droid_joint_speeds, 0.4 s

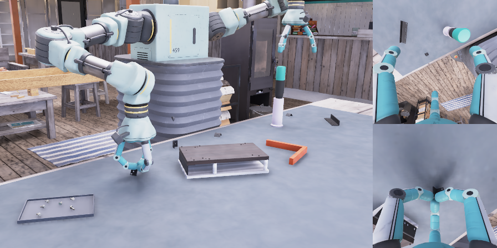R joints 70 71 -86 96 -125 89 6, 437 -461 14, 0 0 -100, -99 11 0, 4, tips 0 -12 129, 8 5 128, -8 5 127. L joints 129 65 -108 120 -108 121 -77, 373 330 296, 0 0 -100, 0 -100 0, 142, tips 0 82 147, 71 -41 147, -71 -41 147. Torso joints 311. Base. Camera 1189 -981 389, -71 65 -26, 67 74 1

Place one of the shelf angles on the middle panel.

[0.00, 0.00, -0.02, 0.05, -0.04, 0.03, 0.04, 0.84, 0.000, -0.015, 0.006, 0.016, 0.009, 0.010, -0.015, 0.009, 0.008, 0.00, 0.00, 0.00, 0.00, 0.00, 0.00, 0.00, 0.00, 0.000, 0.000, 0.000, 0.000, 0.000, 0.000, 0.000, 0.000, 0.000, 0.000, 0.000, 0.000, 0.000]
